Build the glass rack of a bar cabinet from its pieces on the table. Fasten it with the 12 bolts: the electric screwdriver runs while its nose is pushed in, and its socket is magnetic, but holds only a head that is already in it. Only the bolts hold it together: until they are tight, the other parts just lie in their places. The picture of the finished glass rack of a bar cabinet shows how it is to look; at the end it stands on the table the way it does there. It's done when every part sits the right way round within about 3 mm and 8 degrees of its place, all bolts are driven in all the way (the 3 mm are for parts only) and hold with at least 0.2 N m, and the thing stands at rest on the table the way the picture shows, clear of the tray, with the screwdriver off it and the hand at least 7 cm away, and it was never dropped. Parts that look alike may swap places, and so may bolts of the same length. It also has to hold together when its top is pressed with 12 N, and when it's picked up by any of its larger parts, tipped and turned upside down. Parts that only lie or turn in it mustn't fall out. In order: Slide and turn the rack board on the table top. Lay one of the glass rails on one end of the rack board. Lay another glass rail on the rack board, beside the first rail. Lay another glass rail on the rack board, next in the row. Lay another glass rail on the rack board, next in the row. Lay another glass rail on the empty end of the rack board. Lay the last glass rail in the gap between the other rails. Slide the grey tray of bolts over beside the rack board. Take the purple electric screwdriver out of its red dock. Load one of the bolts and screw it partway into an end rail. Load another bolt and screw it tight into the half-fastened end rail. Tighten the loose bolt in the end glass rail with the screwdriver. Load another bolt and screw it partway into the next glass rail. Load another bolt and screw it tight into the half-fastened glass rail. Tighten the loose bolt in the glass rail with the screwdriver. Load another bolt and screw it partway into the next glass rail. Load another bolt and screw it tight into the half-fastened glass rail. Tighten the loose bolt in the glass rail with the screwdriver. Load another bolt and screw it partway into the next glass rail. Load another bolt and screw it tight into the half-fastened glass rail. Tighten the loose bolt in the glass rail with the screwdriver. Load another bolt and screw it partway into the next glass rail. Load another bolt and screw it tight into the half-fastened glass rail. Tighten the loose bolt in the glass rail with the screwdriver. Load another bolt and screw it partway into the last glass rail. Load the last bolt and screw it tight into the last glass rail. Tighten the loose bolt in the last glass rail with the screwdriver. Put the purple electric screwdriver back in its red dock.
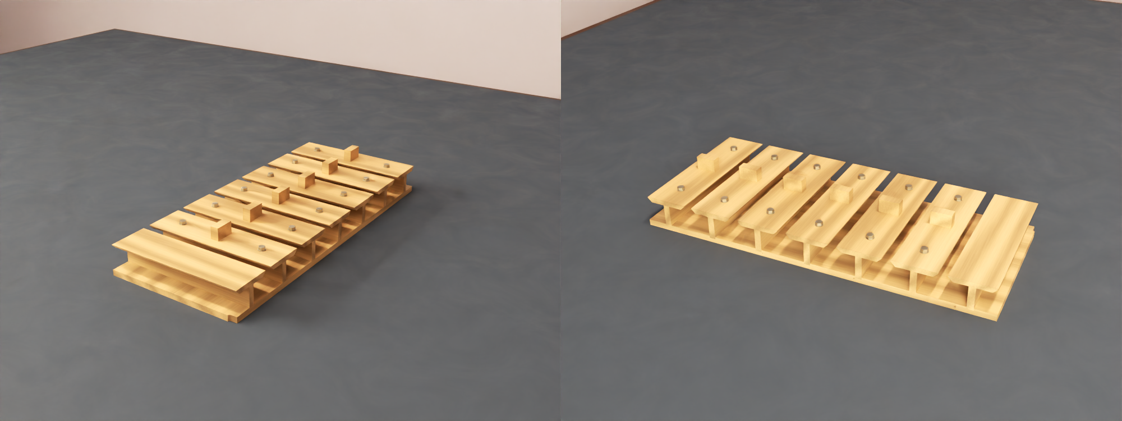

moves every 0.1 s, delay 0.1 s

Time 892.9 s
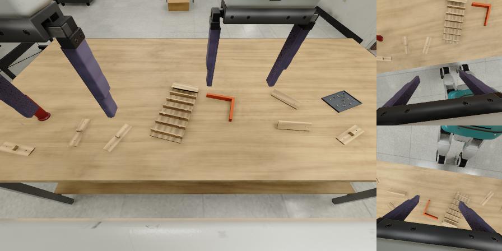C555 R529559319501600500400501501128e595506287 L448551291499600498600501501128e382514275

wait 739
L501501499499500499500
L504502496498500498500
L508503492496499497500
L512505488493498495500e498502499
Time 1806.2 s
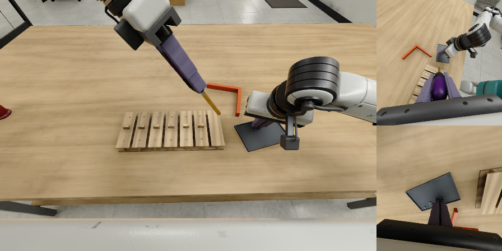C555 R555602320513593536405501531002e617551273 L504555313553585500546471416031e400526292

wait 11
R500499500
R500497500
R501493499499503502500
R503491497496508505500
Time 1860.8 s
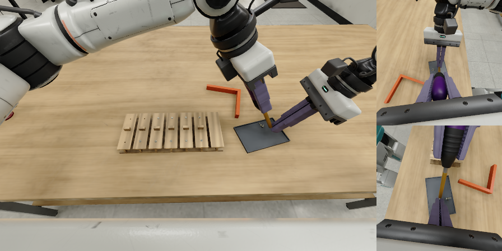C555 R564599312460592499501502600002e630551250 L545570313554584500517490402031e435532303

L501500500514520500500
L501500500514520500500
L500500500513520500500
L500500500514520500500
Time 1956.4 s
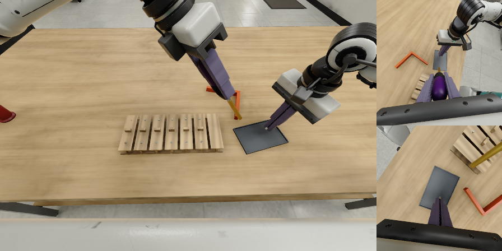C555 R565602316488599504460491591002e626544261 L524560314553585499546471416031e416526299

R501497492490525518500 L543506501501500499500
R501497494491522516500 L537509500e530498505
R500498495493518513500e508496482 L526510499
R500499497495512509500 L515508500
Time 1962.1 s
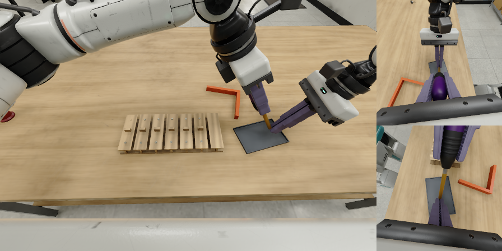C555 R564600312460592499500502600002e631542250 L545572313554584501510495401031e434530303

L500499500514520500500
L500499500514520500500
L500499500513521500500
L500499500514520500500
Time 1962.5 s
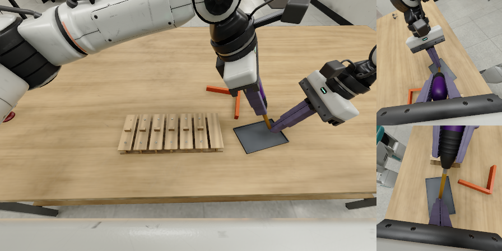C555 R564600312460592498500502600001e631542250 L545572313554584502479515403031e435531303

L500499500514520500500
L500499500510515500500
hold
L501500500498496499500
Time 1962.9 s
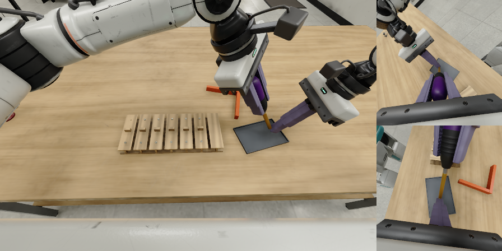C555 R564600312460592499501502600000e632542250 L545572313554584502456530415031e435532303

L501500500491486499500
L500500500487481500500
L500499500487479500500
L500500500486479500500
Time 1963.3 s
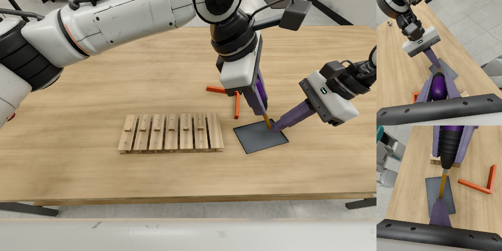C555 R564600312460592499500502600000e632542250 L545572313554584502475518405031e435532303

L500500500486479500500
L500500500486479500500
L500499500487480500500
L500499500487480500500
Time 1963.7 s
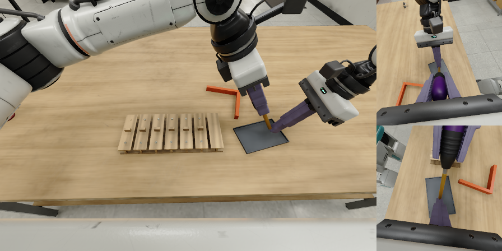C555 R564600312460592498500502600000e631542250 L545572313554584501507497400031e435532303

L500500500486479500500
L500500500486479500500
L500499500487480500500
L500499500490485500500
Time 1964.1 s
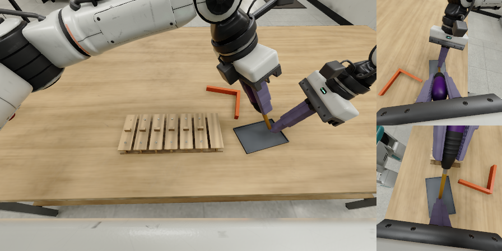C555 R564600312460592499500502600000e631542250 L545572313553585501541475412031e435532303

hold
hold
hold
hold
Le521559495
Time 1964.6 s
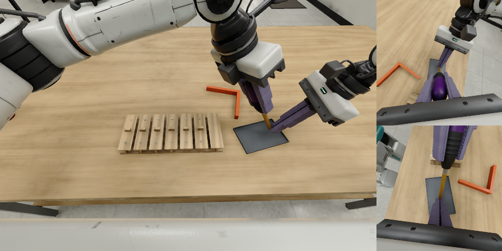C555 R564600312460592499500502600002e632542250 L545572313553585500546471416031e435532303

hold
L499501501
hold
hold
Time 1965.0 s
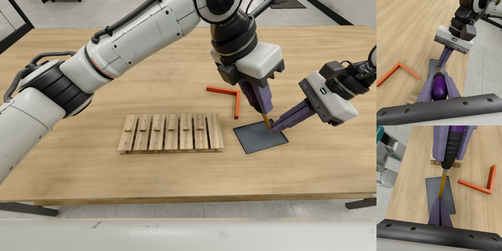C555 R564601312460592499500502600002e632542250 L545572313553585500545472415031e441548302

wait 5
R500500500500500500515
R500500500500500500509
hold
hold
hold
hold
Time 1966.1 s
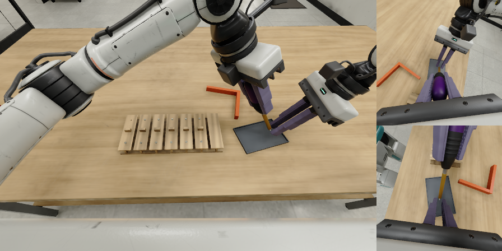C555 R564601312460592499500502600012e631542250 L545572313553585500545472416031e441548301

hold
L499497500
L497494500
L491488500
R499498499 L484482500
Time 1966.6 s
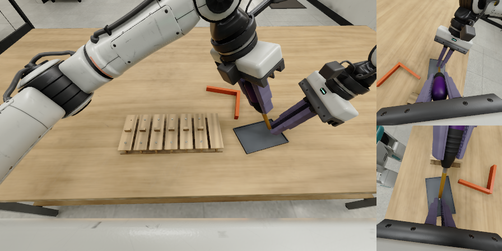C555 R564601312460592499500502600011e631542250 L545571313553585500545472416031e440547302

R494492499 L474480501501502502500
R487485500 L465483503502504505500
R477482500500500501500 L457487505503506507500
R466484499500500502500 L451492506504508509500
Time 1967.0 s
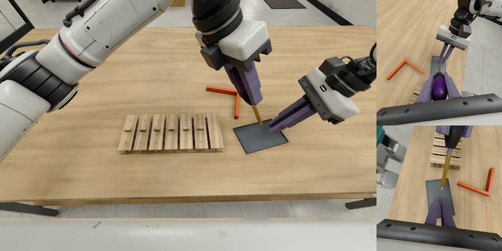C555 R560596312460592499501502600011e630542253 L532563314549587500543476413031e431542302

R457490499500500502500 L449494506504509510500
R451496499500500502500 L448495506504509510500
R449499499500500503500 L448496506504509511500
R449500498500500503500 L447497506503509511500
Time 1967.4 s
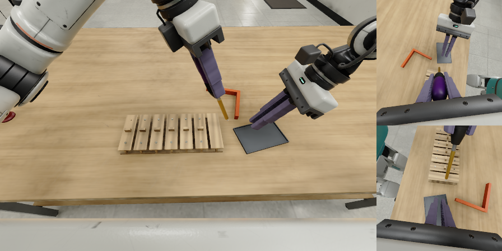C555 R541593312457590499500502600011e624545265 L509561317536593500534487407031e420538301

R450500498500500503500 L448497506503509511500
R449499499500500503500 L447497507503509511500
R449499499500500503500 L448497507502510511500
R449500498501500503500 L448497506502510511500
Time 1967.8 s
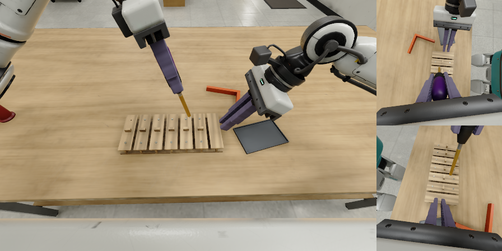C555 R521593311454589498500502600011e615548275 L489560320523597501524495403031e413535299

R449500498501500504500 L448498506502510511500
R450499499 L448498506501509510500
R450499499500500503500 L452500506501508509500
R449499499500500503500 L458503506501508508500
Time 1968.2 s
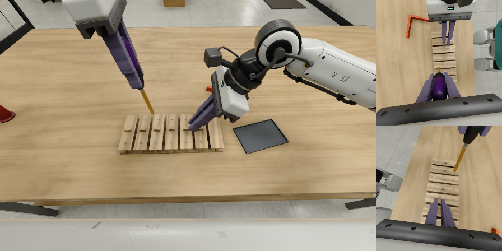C555 R499593311451587498500502600011e601551287 L466559322508600501510500400031e402531294

R450499498500500503500 L471509503500506506500
R450499499501500504500 L484514502500503504500
R453500499 L494514501
R458502498500500503500 L498510500
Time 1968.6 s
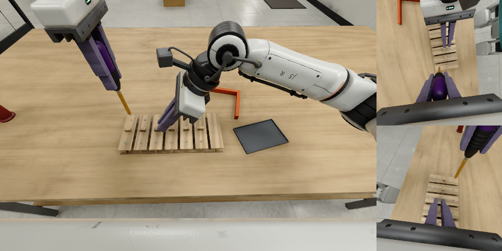C555 R477592310447585498500502600011e583552296 L453563324499600501501501400031e395529290

R468503499 L500505500
R482506500
R492509500501501501500
R498510500
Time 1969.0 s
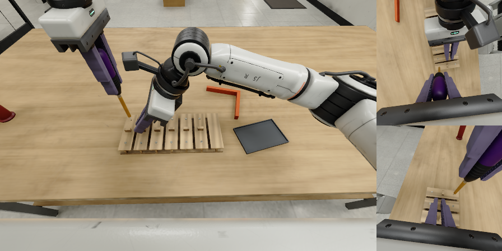C555 R462594310445584498500502600011e571554298 L453566324498600502501502400031e394531289

R500508499
R500505500
hold
R500502500
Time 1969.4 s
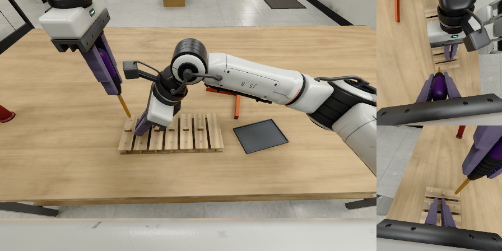C555 R462597310445583499500501600011e572555298 L453566324498600502501502400031e394531289

hold
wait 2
Re494521493
hold
hold
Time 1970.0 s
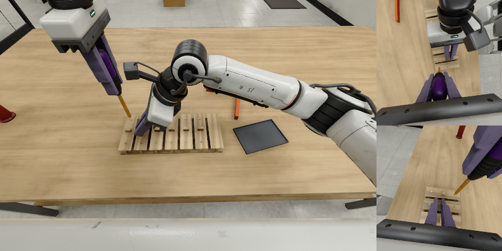C555 R462598310444583499500502600011e571559297 L453567324498600502501502400031e394531289

hold
hold
hold
hold
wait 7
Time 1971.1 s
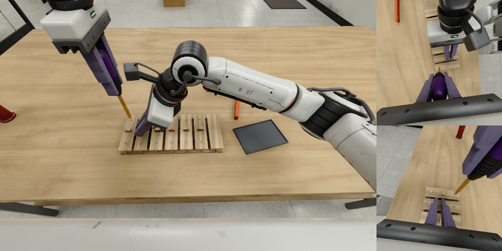C555 R462598310444583499500501600011e570561296 L453567324498600502501502400031e394531289

hold
hold
hold
hold
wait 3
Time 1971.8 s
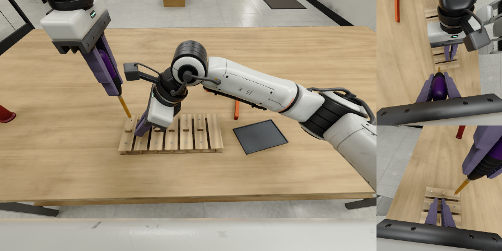C555 R462598310444583499500501600011e570561296 L453567324498600502501502400031e394531289

hold
hold
hold
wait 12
L499501500
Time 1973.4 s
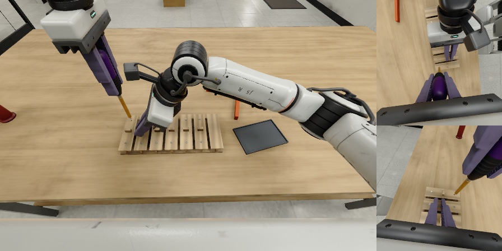C555 R462598310444583499500501600011e570561296 L453567324498600502501502400031e394531289

L499503500
L499503500
L499503500
L500502500
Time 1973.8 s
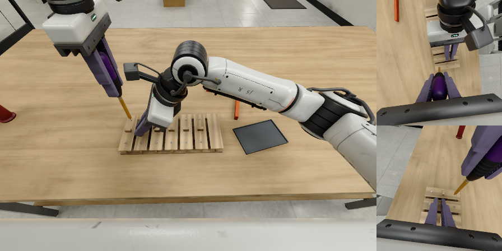C555 R462598310444583499500501600011e570561296 L452568324498600502501502400031e393532289

L500502500
L500502500
L500502500
L500501500
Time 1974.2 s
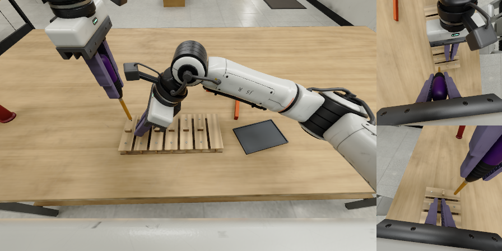C555 R462598310444583499500501600011e570561296 L452570324498600502501502400031e393532289

hold
hold
hold
Le502507502
hold
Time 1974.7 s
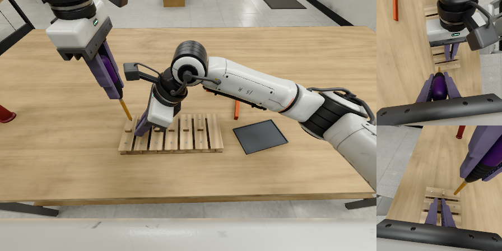C555 R462598310444583499500501600011e570561296 L452570324498600502501502400031e393532289

hold
hold
hold
hold
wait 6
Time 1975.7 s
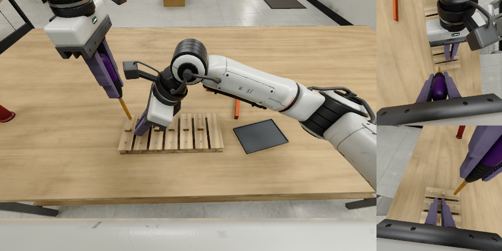C555 R462597310444583499500501600011e570560297 L452569324498600502501502400031e394534289

L500500499
L501501499
L500502500
L500503500
L500503500
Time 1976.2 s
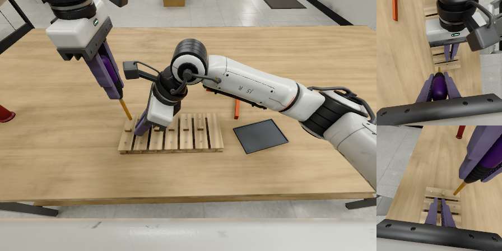C555 R462597310444583499500501600011e570560297 L452570324498600502501502400031e394534289

L500504500
L500505500
L500505500
hold
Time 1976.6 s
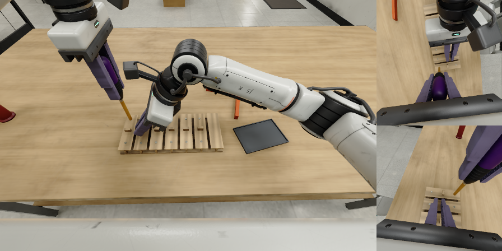C555 R462597310444583499500501600011e570561297 L452571324498600502501502400031e394534289

hold
hold
hold
hold
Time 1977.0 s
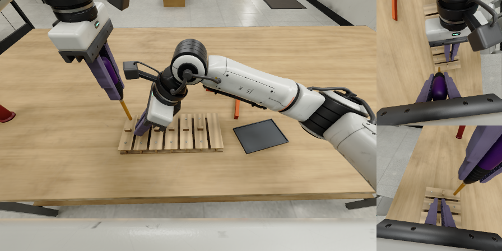C555 R462597310444583499500501600011e570561297 L452571324498600502501502400031e394534289

hold
hold
hold
hold
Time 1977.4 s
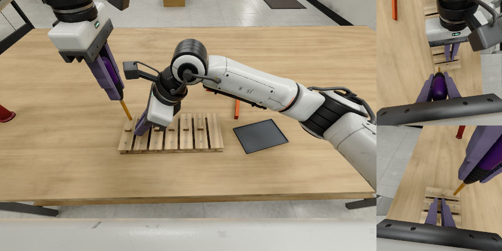C555 R462597310444583499500501600011e570561297 L452571324498600502501502400031e394534289

hold
hold
hold
hold
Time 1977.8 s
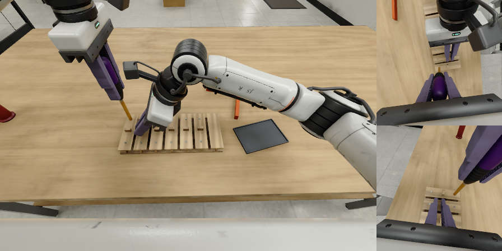C555 R462597310444583499500501600011e570561297 L452571324498600502501502400031e394534289

L500501500
L500500500
L500500500
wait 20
L500502500
L500504500
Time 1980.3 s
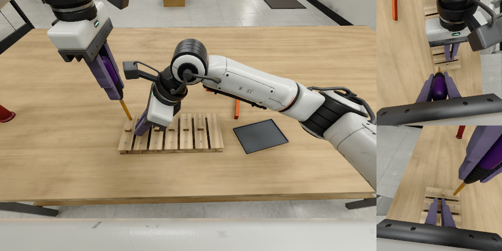C555 R462597310444583499500501600011e570561297 L452570324498600502501502400031e394534289

L500505500
L500505500
hold
hold
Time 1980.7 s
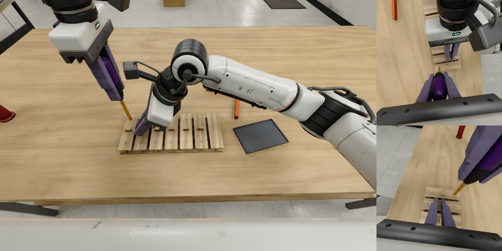C555 R462597310444583499500501600011e570561297 L452571324498600502501502400031e393535289

hold
L500504500
hold
hold
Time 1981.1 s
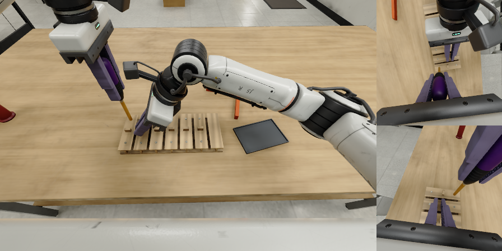C555 R462597310444583499500501600011e570561297 L452571324498600502501502400031e393535289

hold
hold
L500504500
hold
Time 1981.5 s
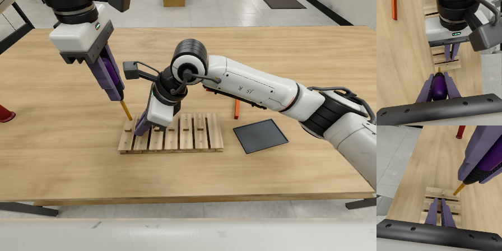C555 R462597310444583499500501600011e570561297 L452571324498600502501502400031e393535289

hold
hold
hold
hold
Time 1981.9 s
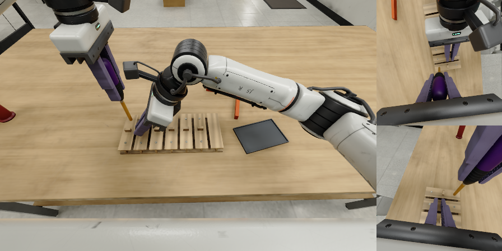C555 R462597310444583499500501600011e570561297 L452571324498600502501502400031e393535289

L500504500
hold
hold
hold
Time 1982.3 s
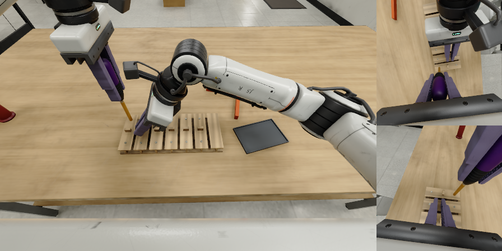C555 R462597310444583499500501600011e570561297 L452572324498600502501502400031e393535289

hold
hold
L500504500
hold
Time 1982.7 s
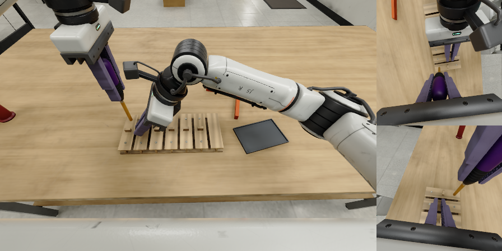C555 R462597310444583499500501600011e570561297 L452572324498600502502502400031e393535289

hold
hold
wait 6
L500501500
L500498500
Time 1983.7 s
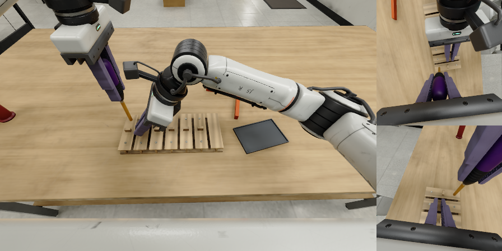C555 R462597310444583499500501600011e570561297 L452572324498600502501502400031e393535289

L500498500
hold
hold
hold
